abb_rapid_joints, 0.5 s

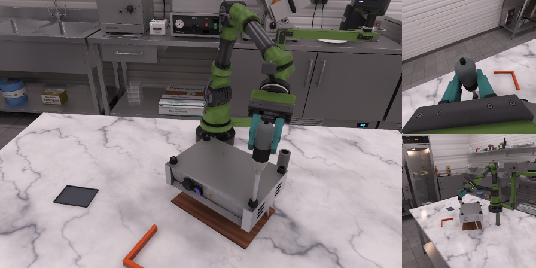R joints -35 7 -13 101 -68 41 -116, 520 97 335, 82 -22 -53, -26 -97 0, 36. Camera 1017 -8 666, -85 -4 -53, -6 100 2
MoveAbsJ [-34.8,7.5,-13.1,100.5,-67.9,41.1,-115.8], vmax, fine, tool0;
g_MoveTo 36.0;

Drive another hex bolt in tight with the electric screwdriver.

MoveAbsJ [-35.0,7.5,-13.3,102.0,-69.6,40.3,-113.1], vmax, fine, tool0;
g_MoveTo 0.1;
